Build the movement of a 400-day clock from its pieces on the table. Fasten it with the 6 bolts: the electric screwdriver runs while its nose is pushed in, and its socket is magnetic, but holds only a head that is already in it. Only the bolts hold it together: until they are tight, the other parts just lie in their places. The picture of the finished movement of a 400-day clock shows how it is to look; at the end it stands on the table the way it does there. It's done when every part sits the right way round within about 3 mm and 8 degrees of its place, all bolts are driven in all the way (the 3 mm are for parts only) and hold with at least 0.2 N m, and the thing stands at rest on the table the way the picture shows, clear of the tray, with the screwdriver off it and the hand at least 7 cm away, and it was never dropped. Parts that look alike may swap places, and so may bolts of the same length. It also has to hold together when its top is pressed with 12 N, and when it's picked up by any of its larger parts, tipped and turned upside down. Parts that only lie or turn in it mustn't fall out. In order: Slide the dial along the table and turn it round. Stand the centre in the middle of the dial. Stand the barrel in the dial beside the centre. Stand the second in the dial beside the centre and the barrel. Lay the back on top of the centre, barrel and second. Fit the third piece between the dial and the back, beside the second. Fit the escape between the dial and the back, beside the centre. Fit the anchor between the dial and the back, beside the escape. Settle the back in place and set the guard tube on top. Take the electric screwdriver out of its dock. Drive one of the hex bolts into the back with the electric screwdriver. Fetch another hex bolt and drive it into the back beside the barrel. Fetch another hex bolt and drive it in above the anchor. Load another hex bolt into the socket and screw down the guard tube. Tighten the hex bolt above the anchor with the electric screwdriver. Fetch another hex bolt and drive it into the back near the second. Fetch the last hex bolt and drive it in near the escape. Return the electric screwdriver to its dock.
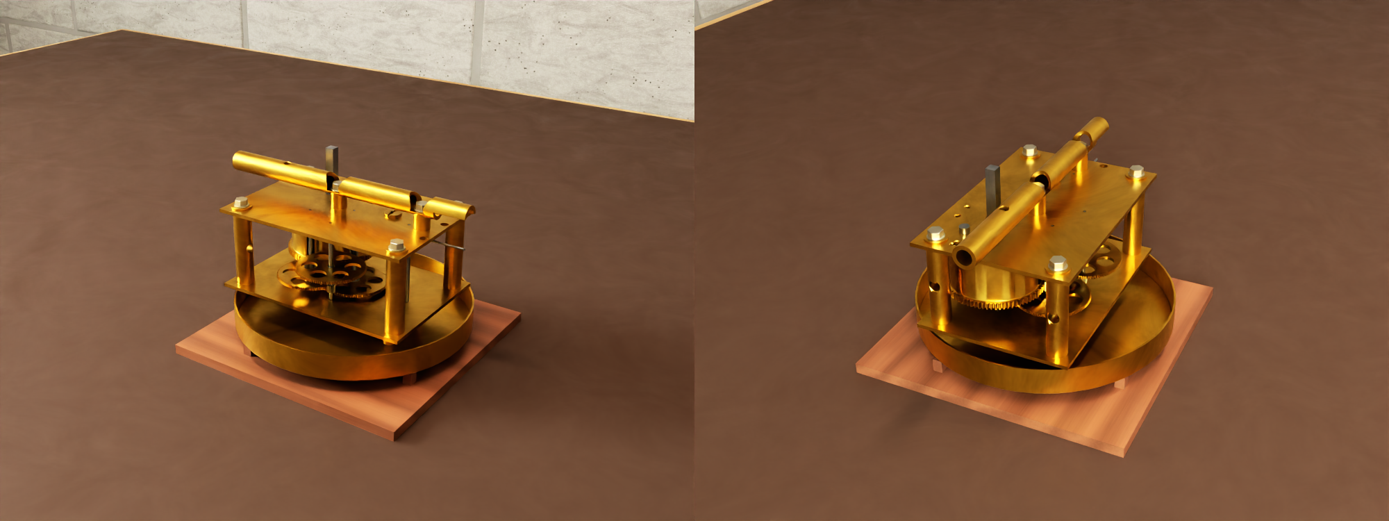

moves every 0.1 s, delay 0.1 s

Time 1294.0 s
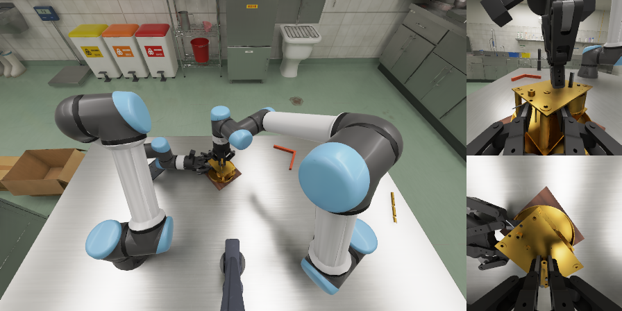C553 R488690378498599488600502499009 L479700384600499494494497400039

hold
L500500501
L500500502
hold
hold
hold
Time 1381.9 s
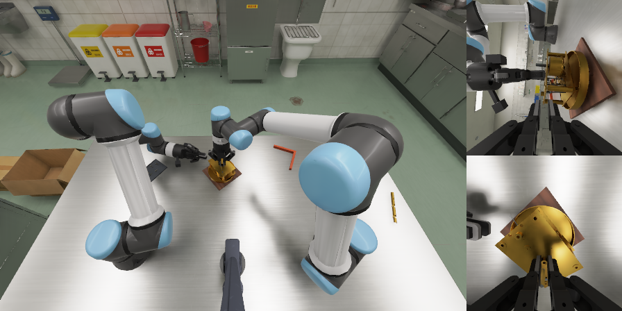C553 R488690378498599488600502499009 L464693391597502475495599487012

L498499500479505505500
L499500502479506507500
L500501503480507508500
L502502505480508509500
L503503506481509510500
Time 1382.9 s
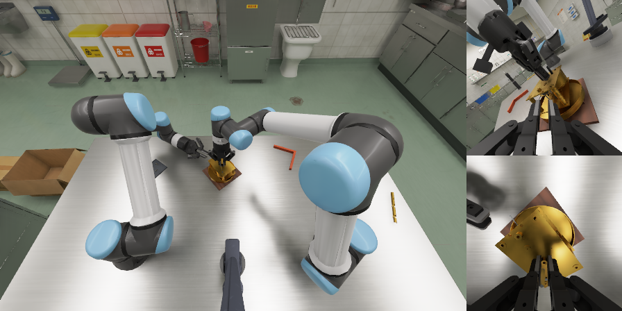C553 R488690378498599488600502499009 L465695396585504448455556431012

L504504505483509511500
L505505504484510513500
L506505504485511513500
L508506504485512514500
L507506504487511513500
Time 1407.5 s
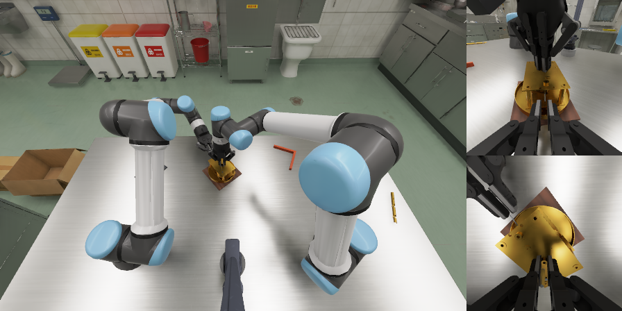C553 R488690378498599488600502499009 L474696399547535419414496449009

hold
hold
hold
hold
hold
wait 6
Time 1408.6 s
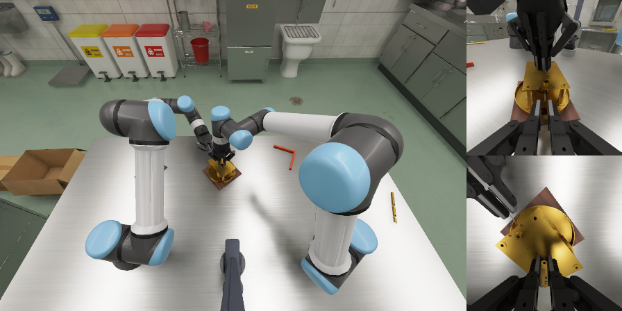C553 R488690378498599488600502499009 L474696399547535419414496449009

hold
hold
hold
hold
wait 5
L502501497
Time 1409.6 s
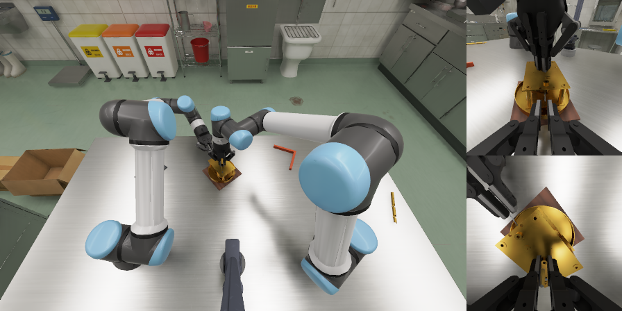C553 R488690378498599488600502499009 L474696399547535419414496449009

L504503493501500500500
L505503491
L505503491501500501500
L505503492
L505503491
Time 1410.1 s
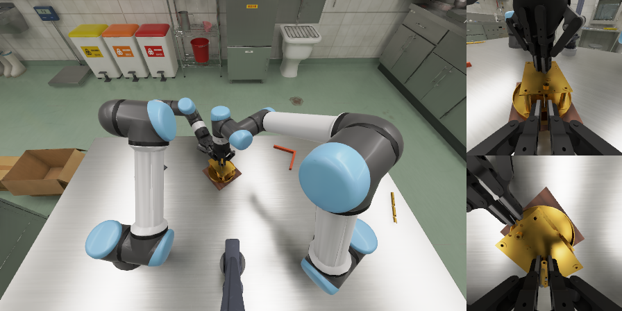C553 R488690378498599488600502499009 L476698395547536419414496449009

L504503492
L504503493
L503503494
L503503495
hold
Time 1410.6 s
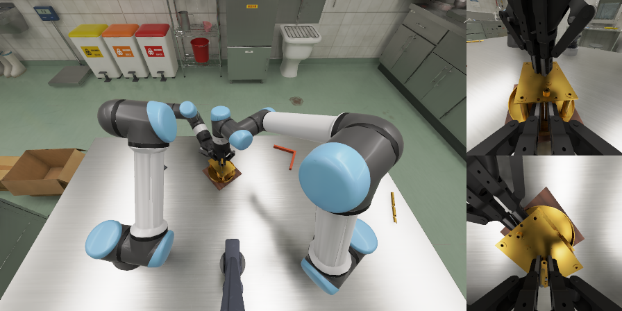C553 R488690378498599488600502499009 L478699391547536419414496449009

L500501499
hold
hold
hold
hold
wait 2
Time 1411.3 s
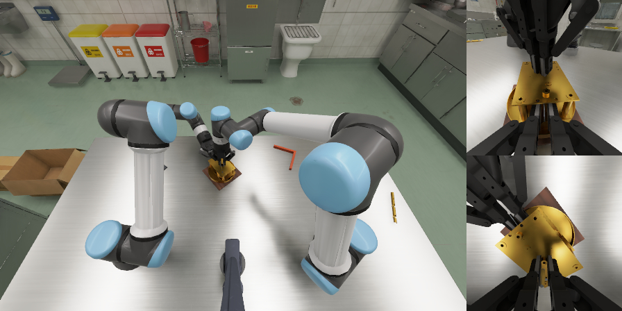C553 R488690378498599488600502499009 L478700390547536419414496449009

hold
hold
hold
hold
hold
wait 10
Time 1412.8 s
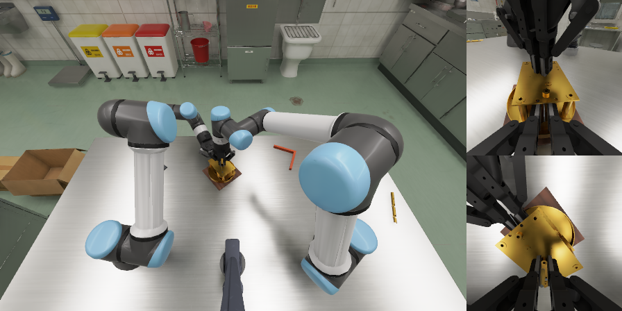C553 R488690378498599488600502499009 L478700390547536419414496449009

L500500500500500500491
hold
hold
hold
hold
hold
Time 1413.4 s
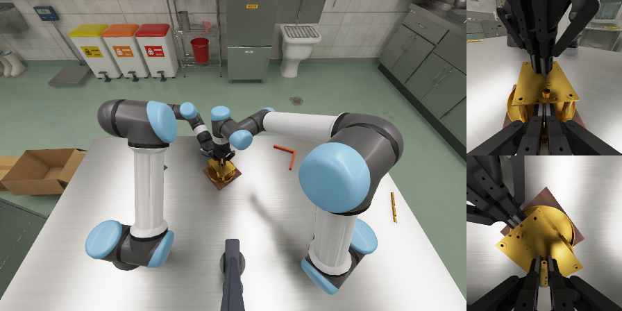C553 R488690378498599488600502499009 L478700390547536419414496448001

hold
hold
hold
hold
hold
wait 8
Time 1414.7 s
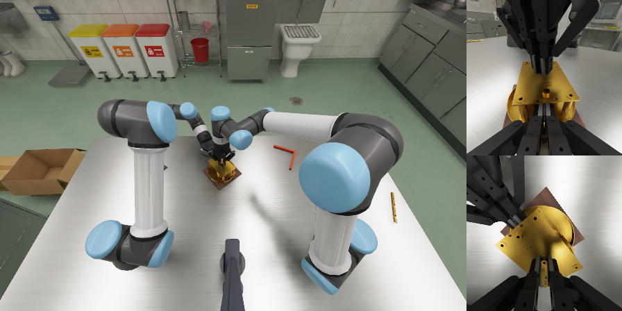C553 R488690378498599488600502499009 L478700390547536419414496448001

hold
hold
hold
hold
hold
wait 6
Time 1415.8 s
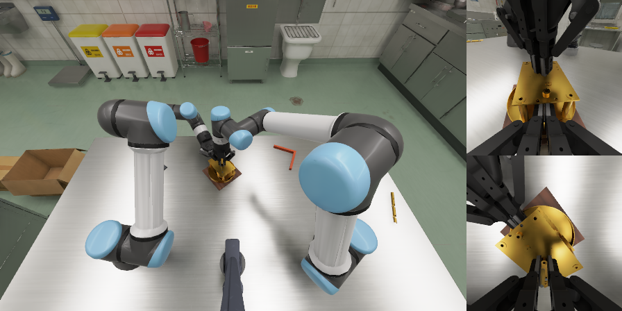C553 R488690378498599488600502499009 L478700390547536419414496448001

hold
hold
hold
hold
hold
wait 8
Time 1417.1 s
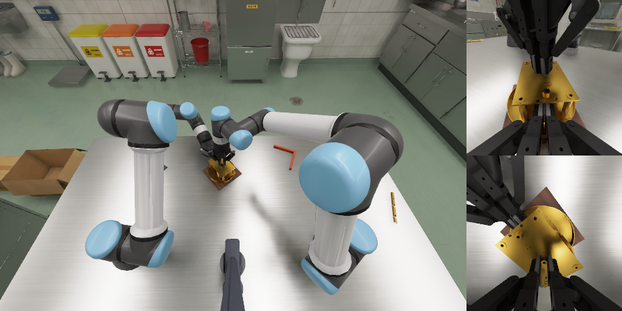C553 R488690378498599488600502499009 L478700390547536419414496448001

hold
hold
hold
hold
hold
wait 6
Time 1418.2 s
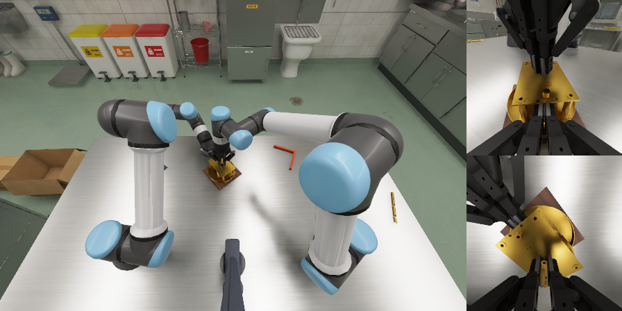C553 R488690378498599488600502499009 L478700390547536419414496448001

hold
hold
hold
hold
hold
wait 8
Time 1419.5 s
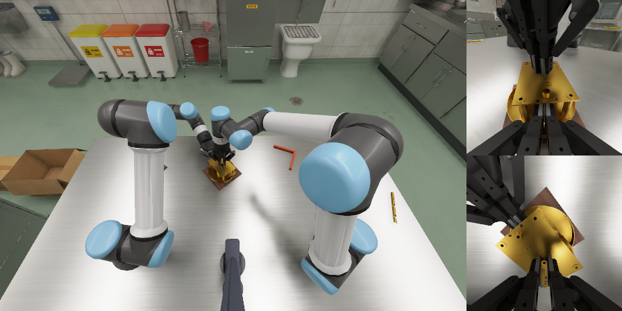C553 R488690378498599488600502499009 L478700390547536419414496448001

hold
hold
hold
hold
hold
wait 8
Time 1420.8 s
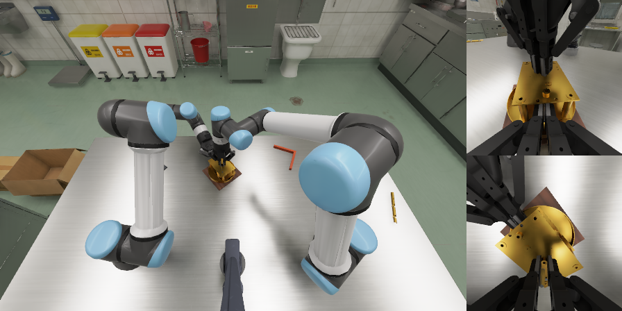C553 R488690378498599488600502499009 L478700390547536419414496448001

hold
hold
hold
hold
hold
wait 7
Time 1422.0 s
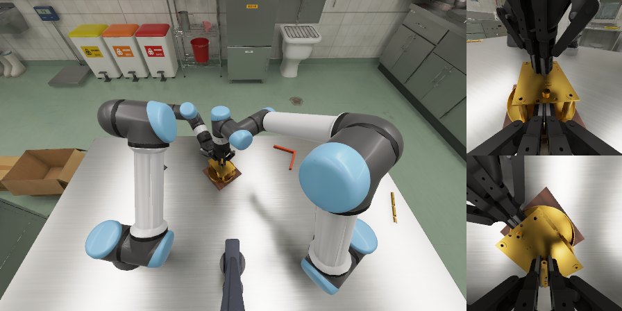C553 R488690378498599488600502499009 L478700390547536419414496448001

hold
hold
hold
hold
hold
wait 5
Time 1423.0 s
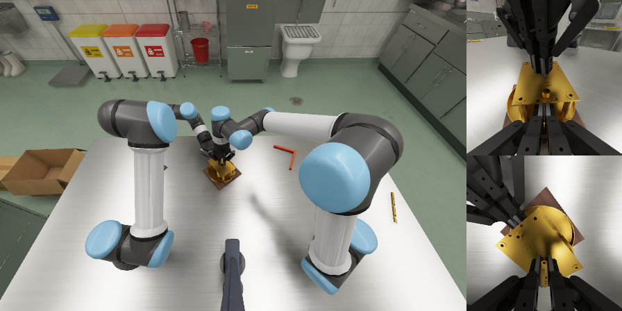C553 R488690378498599488600502499009 L478700390547536419414496448001

hold
hold
hold
hold
hold
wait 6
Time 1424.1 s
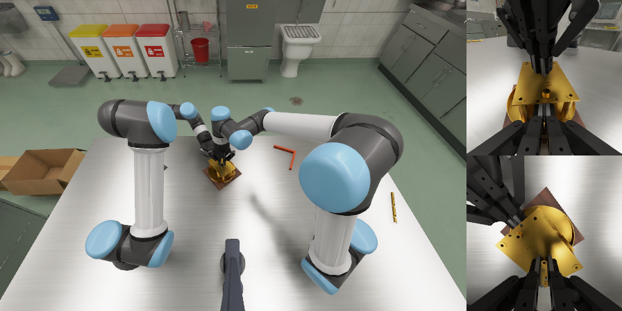C553 R488690378498599488600502499009 L478700390547536419414496448001

hold
hold
hold
hold
hold
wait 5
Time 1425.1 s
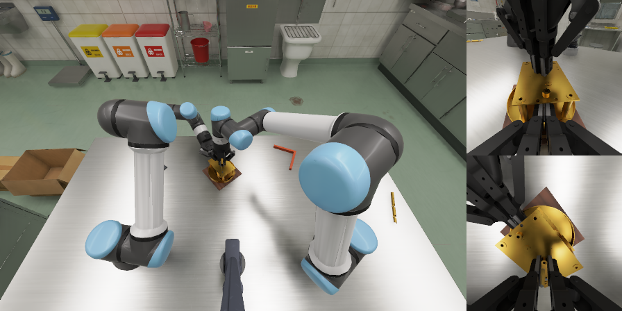C553 R488690378498599488600502499009 L478700390547536419414496448001

hold
hold
hold
hold
hold
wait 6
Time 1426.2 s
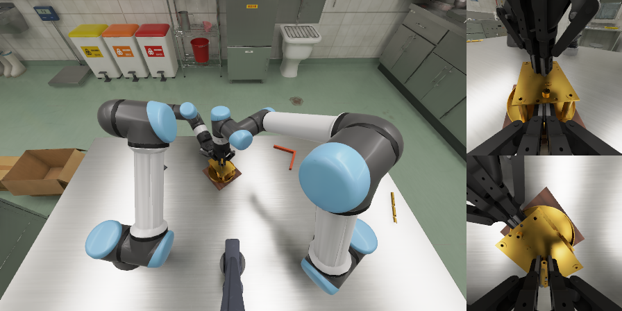C553 R488690378498599488600502499009 L478700390547536419414496448001

hold
hold
hold
hold
hold
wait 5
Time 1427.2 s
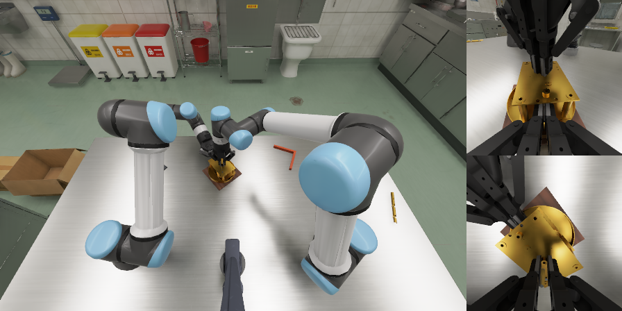C553 R488690378498599488600502499009 L478700390547536419414496448001

hold
hold
hold
hold
hold
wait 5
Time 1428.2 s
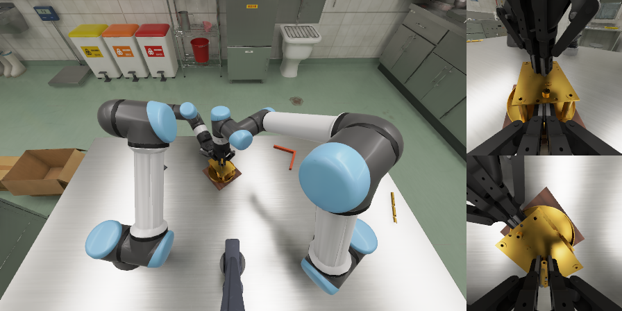C553 R488690378498599488600502499009 L478700390547536419414496448001

hold
hold
R500502499499500499500
R501502499499500498500
R501502499500500497500
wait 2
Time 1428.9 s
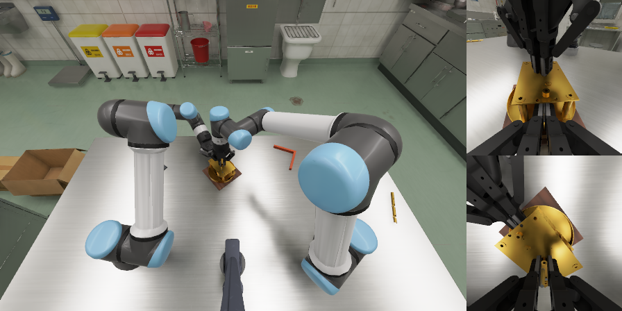C553 R488690378500599488600500499009 L478700390547536419414496449001

L500500500
hold
hold
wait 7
L500500501499501501500
L501500501498503502500
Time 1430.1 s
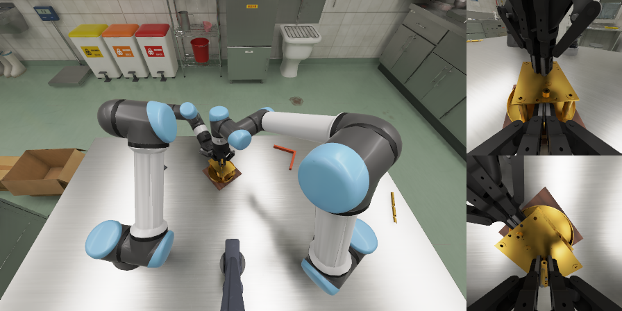C553 R488690378500599488600500499009 L478700390547536419414496449001

L501500501497503502500
L501500501497502502500
L501501501497501503500
L501501501498501503500
L501500501498500503500
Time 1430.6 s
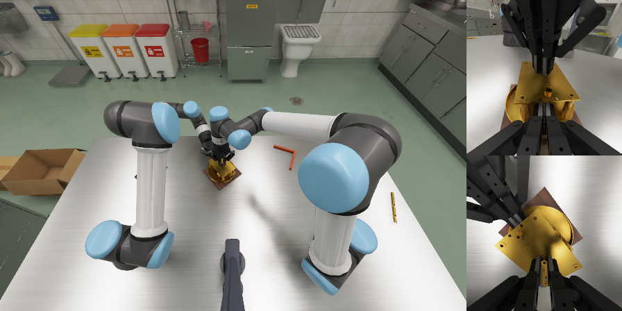C553 R488690378500599488600499498009 L479700391542534416413489452001

L501500501497499504500
L501501501497499504500
L501501501497498503500
L500500501498498503500
L500500501498498503500
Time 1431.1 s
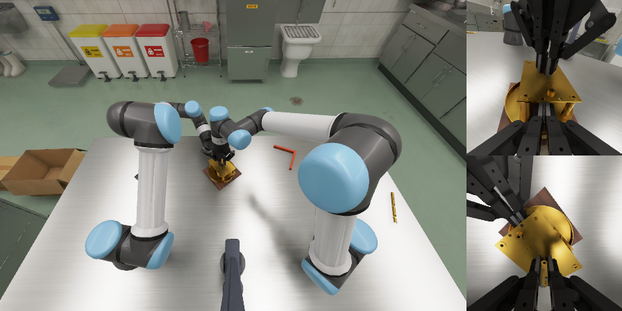C553 R488690378500599488600499499009 L479700391541532415414481452001

L500500500498498503500
L500500500498497503500
L500500500499497503500
L501501501499497503500
L501501501498497503500
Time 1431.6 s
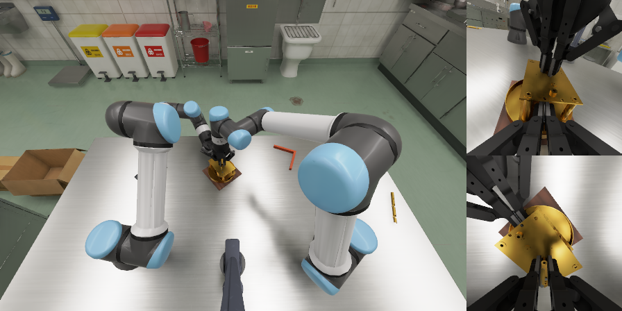C553 R488690378500599488600499499009 L479700391543532416418475448001

L500500501498497503500
L500500500
hold
hold
hold
hold
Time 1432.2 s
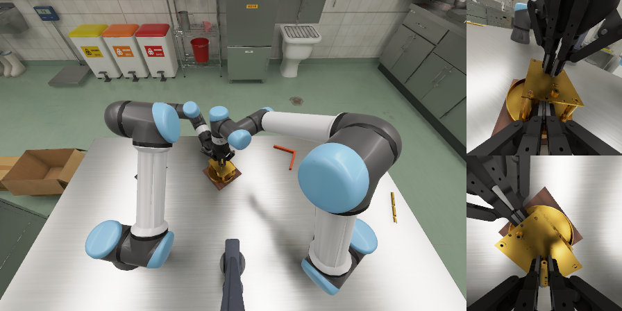C553 R488690378500599488600499499009 L479700391545532416421471446001

hold
hold
hold
hold
hold
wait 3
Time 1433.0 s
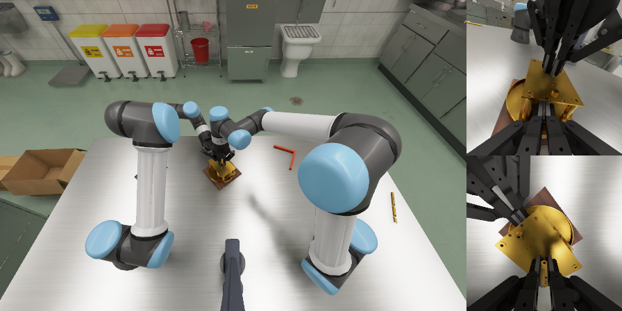C553 R488690378500599488600499499009 L479700391545532416421471446001

hold
hold
hold
hold
hold
hold
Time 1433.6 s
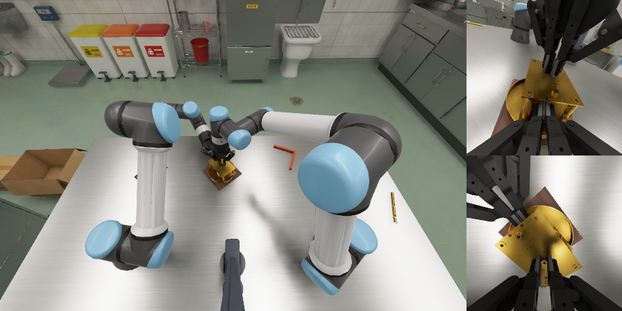C553 R488690378500599488600499499009 L479700391545532416421471446001

hold
hold
hold
hold
hold
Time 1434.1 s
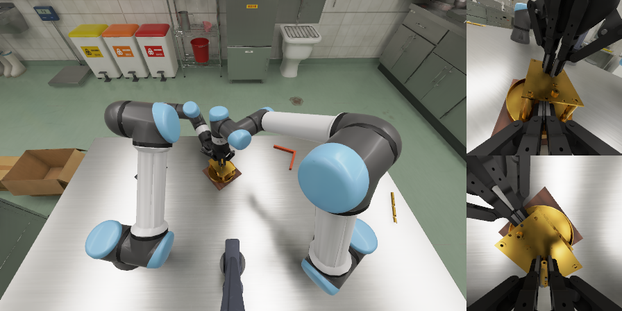C553 R488690378500599488600499499009 L479700391545532416421471446001

hold
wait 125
L500500500500499500500
L500500500499496500500
L499500500498493500500
L499500500497492500500
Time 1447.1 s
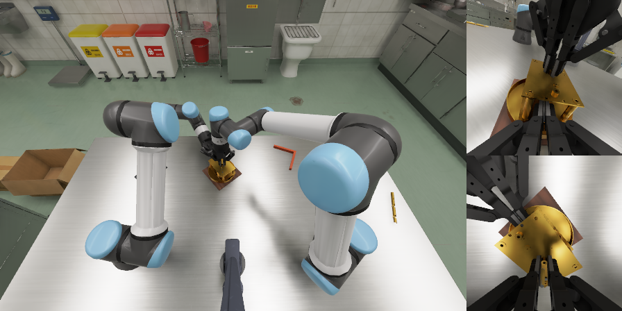C553 R488690378500599488600499499009 L479700391548531418423471444001

L499501501497491500500
L499501501497491500500
L499500500497491501500
L499500501497492501500
L498500501496492500500
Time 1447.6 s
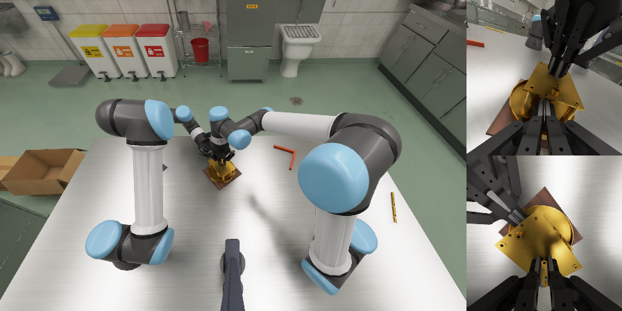C553 R488690378500599488600499499009 L479700392560527425433466434001

L498500501494494498500
L499501502493495498500
L498502502492496498500
L498501502492497497500
L498500503495498498500
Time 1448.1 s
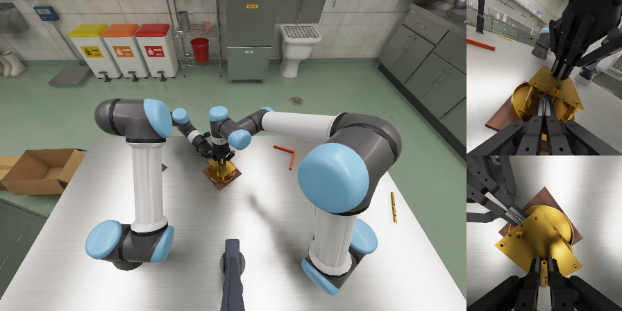C553 R488690378500599488600499499009 L478701392568516429439460432001

L498499503497499499500
hold
hold
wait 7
L498500502498500501500
L495500504496499502500
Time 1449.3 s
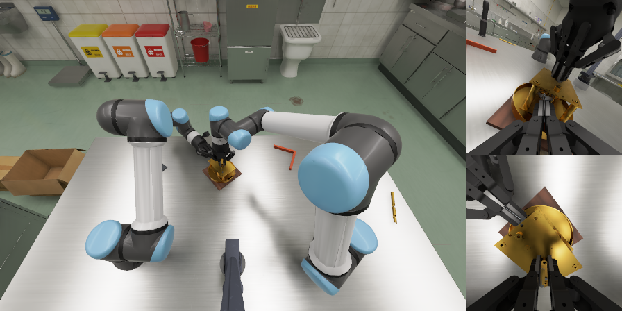C553 R488690378500599488600499499009 L477701393570512429439458433001

L493499506496499502500
L493498508
L493499509
L492500509
L492500509
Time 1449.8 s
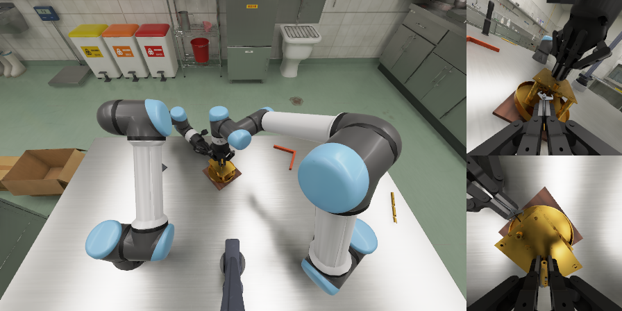C553 R488690378500599488600499499009 L474700396570511429441454434001

L492499509
L495499506
L498500502
hold
hold
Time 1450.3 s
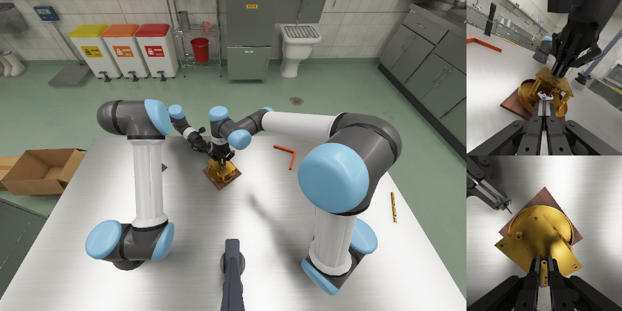C553 R488690378500599488600499499009 L471700400570511429441454434001

hold
hold
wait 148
L498499503
L492495509
L487492514502501499500
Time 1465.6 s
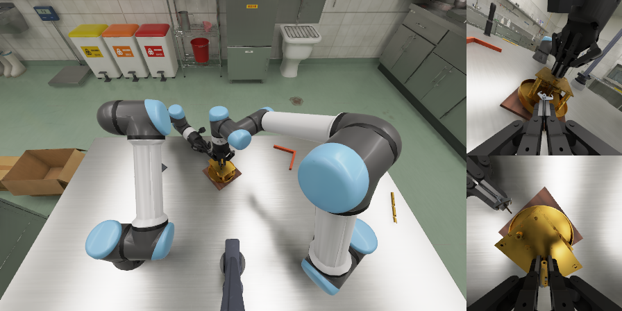C553 R488690378500599488600499499009 L471700401570511429441454434001

L489493514509504495500
L495498510517507491500
L501503505522510489500
L506506501524511489500
L507507500524511489500
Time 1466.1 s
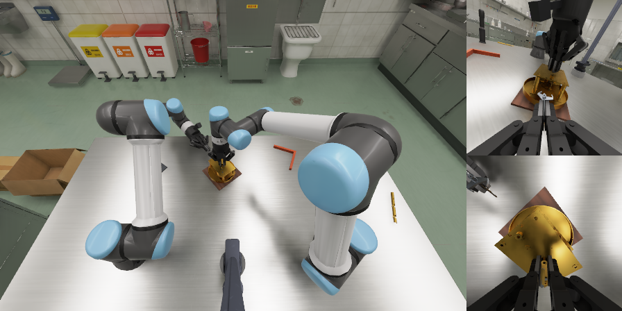C553 R488690378500599488600499499009 L467698407565519426430476432001

L507506501524512488500
L507506502523512488500
L507506503523513488500
L506505505523514488500
L508503506522514489500
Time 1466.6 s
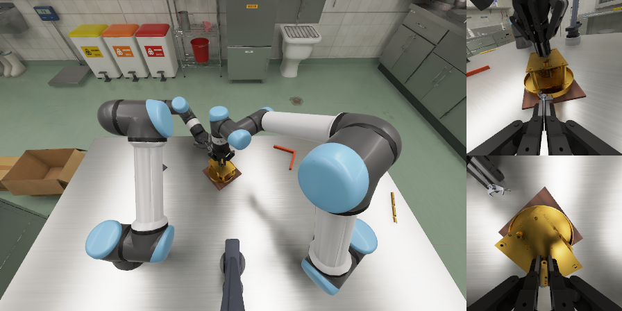C553 R488690378500599488600499499009 L470701407554538425416521450001

L508503507522515489500
L509503508522515489500
L509503508521515489500
L509502508521516489500
L508501508521517490500
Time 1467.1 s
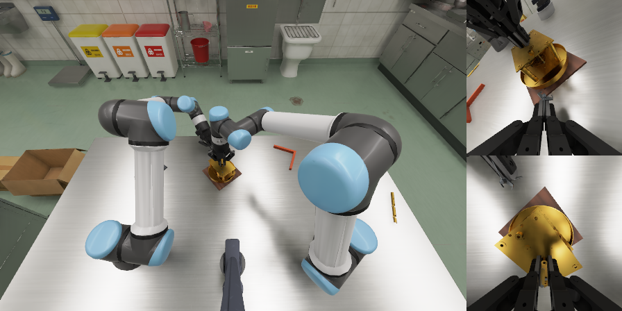C553 R488690378500599488600499499009 L475703411544557431416553489001

L509499510521517490500
L509498510520518490500
L510498510520518491500
L510496512520518492500
L511495513520519492500
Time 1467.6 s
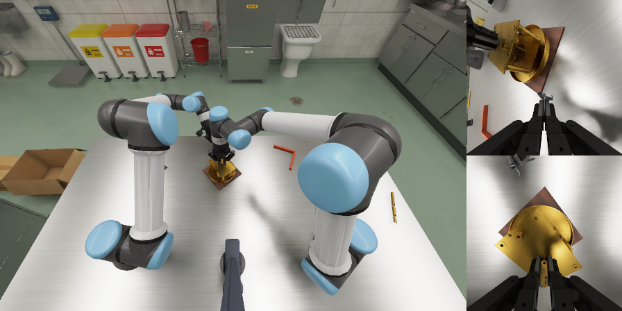C553 R488690378500599488600499499009 L480703416536574442432563538001

L511495512519520492500
L512494512519520492500
L513496512519520493500
L512502511517518494500
L507513507510510497500
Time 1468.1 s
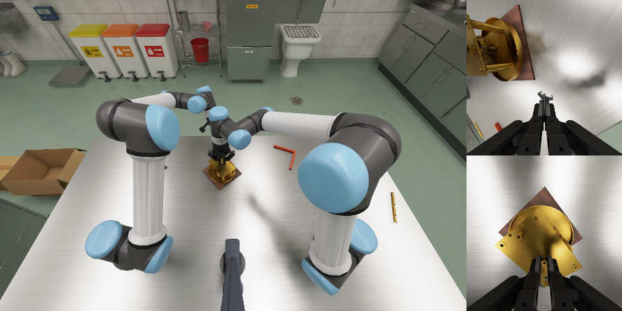C553 R488690378500599488600499499009 L486700423529587459464549579001

L503521502504503499500
L501521500
L500515500
L499509500
L499506500
